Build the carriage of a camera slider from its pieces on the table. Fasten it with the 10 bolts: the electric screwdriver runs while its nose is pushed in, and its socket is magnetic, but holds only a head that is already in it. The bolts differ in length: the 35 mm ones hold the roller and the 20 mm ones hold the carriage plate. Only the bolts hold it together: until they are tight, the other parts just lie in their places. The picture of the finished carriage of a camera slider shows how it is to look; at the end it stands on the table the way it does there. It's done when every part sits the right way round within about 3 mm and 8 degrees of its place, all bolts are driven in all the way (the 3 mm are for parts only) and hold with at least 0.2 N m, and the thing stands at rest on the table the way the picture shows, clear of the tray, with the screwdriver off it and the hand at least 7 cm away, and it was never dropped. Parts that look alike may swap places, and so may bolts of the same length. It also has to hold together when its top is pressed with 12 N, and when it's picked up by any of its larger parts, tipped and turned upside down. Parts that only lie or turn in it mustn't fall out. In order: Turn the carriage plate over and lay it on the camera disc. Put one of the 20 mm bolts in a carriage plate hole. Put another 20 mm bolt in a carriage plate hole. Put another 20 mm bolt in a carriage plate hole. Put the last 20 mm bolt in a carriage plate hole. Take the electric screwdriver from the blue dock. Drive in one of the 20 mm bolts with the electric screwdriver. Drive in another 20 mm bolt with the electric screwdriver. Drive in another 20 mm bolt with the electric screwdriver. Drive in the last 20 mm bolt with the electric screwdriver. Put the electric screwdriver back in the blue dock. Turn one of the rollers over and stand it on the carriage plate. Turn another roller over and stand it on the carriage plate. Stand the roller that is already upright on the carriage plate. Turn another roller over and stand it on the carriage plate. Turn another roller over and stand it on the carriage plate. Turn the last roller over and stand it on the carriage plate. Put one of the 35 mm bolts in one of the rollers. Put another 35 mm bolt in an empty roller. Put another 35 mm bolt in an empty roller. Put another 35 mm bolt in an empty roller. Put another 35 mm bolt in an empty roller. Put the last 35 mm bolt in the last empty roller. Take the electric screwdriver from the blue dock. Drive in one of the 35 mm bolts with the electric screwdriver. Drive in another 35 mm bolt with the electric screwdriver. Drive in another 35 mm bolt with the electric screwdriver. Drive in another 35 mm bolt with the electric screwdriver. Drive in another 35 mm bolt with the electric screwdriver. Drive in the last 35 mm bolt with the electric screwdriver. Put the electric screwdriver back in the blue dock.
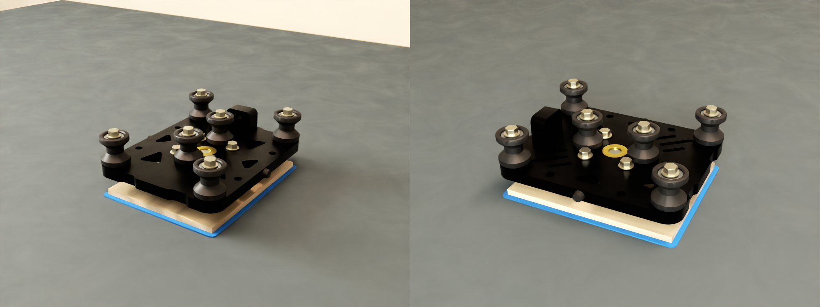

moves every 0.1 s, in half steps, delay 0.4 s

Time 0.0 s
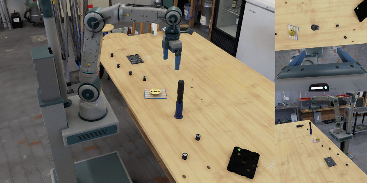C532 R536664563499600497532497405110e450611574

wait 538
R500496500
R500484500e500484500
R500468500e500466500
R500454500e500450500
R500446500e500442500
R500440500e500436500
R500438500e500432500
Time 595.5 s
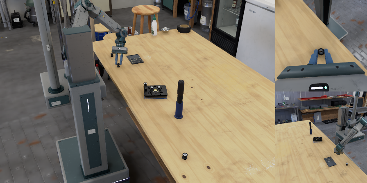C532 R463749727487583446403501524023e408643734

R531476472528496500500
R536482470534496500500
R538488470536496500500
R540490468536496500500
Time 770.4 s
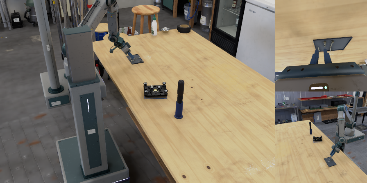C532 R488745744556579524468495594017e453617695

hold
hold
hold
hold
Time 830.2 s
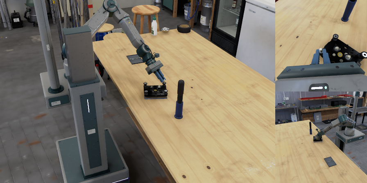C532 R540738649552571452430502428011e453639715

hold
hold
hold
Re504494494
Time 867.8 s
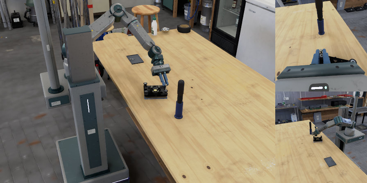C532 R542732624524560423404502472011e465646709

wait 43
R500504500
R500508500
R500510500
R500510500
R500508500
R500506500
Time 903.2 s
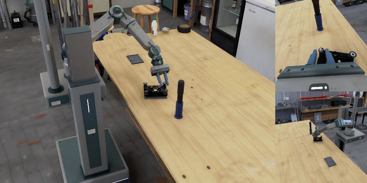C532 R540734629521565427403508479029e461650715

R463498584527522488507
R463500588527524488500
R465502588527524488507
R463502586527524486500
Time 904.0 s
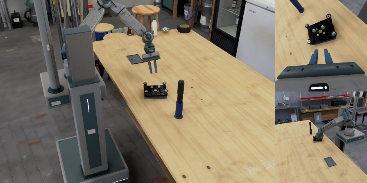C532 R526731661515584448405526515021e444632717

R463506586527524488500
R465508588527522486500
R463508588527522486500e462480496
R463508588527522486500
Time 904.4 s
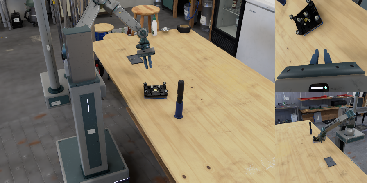C532 R518732679516591463411530536017e434626717

R465508588527522486500
R463510588527522488500
R463510588527522488500
R465510586527522486500
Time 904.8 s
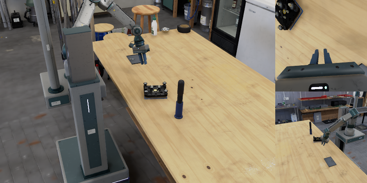C532 R509734699520596480423528558017e426623718

R465512586527524486500
R465514586527524486500
R465516586527522486500
R463518586527522486500
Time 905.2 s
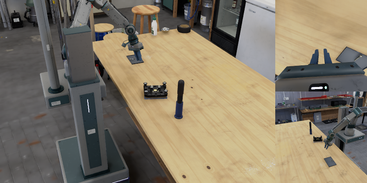C532 R501736717527596495436521574017e418621718

R464520582525522489500
R468524574523518489500e473520518
R473526562520516491500
R482526543514512493500
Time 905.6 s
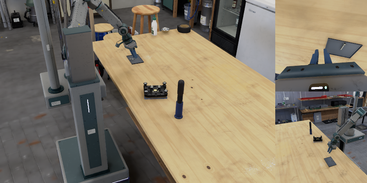C532 R493739735537593509452511587017e409622720

R490524529510506495500
R495518512
R500510504
R498506502500500500500
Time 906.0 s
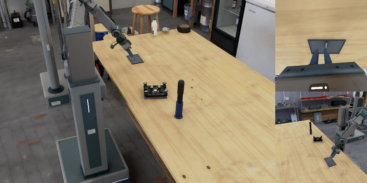C532 R486744750546587518465499594017e403626724

hold
hold
hold
hold
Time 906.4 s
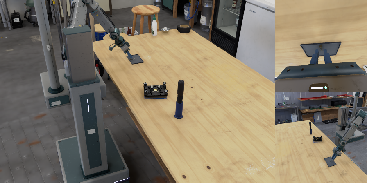C532 R485748754548585520468496595017e408626724

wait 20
R500502500
R500506500
R500510498
R502512498
R500514498500502500500
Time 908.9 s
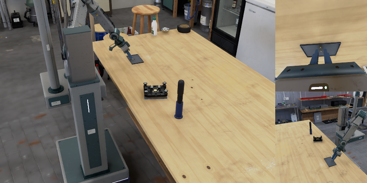C532 R484749754548585520468496595017e408627724

R500514500
R498510500
R502504500
hold
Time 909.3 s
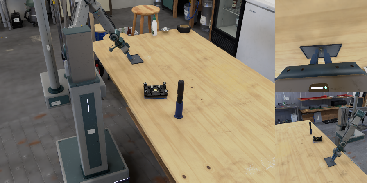C532 R485751754548585520468496595017e412626723

hold
R500500500500500500483
hold
hold
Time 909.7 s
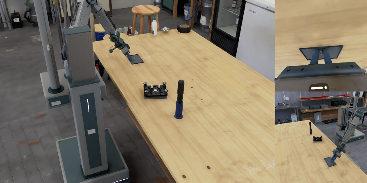C532 R484753754548585519469496595017e415626723

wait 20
R500496500
R500490500
R502482494500500502500e453508511
R501472488500500504500
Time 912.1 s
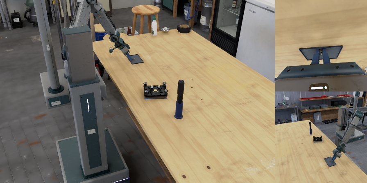C532 R484753754548585519469496595011e415626723

R503464474498502508500
R507460452497502514500
R510460431495504520500
R517462413493506526500
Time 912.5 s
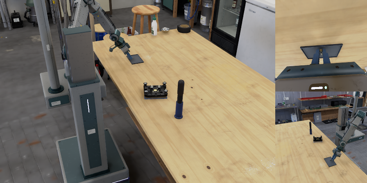C532 R485750753548586519469496595011e411627724

R517466405494506530500
R516470399494504530500
R518474397494504530500
R516476397492504533500
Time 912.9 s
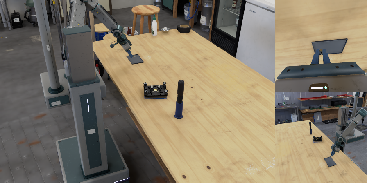C532 R486743745540590517471495595011e405623722

R516478399492506533500
R518480399492506533500
R520480399494506532500
R522482399494504532500
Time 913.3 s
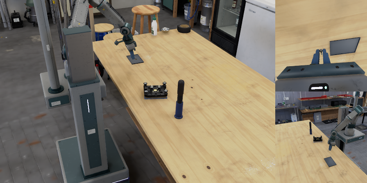C532 R489736721518598512476493597011e414617715

R522482399494504532500
R520484399492504533500
R520486399492506533500
R520488397494506532500
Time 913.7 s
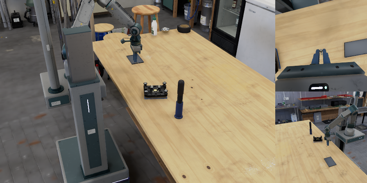C532 R492732703498600507481493598011e427616711

R520488397494506532500
R520488397494504532500
R520490397492504533500
R522494397492504533500
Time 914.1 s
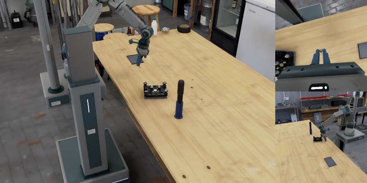C532 R496728682475597502486494599011e444620707

R522498399494506532500
R520500399494506530500
R520502397494504530500
R520504399494504530500e572562422
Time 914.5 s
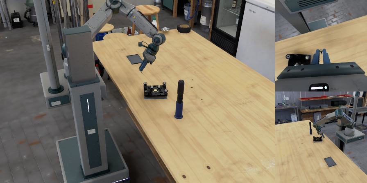C532 R501725657450587499491496600011e462629699

R519510409494504528500
R516516423495504524500
R509524447497502518500
R506528466497502510500
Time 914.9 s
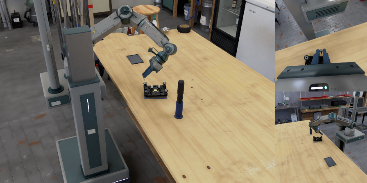C532 R505725636432573497495499600011e479642687

R503524484
R502518494
R500510500500500500500
hold
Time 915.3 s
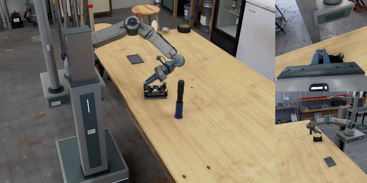C532 R508729621421561497498502600011e490655673

hold
R500500500
hold
hold
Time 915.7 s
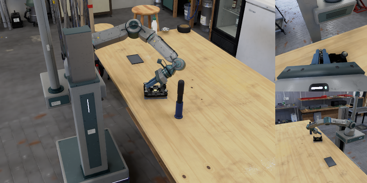C532 R508732620420560497498503600011e492659671

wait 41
R500504500
R500508500
R500510500
R500508500
R500506500
R500506500
R498506500
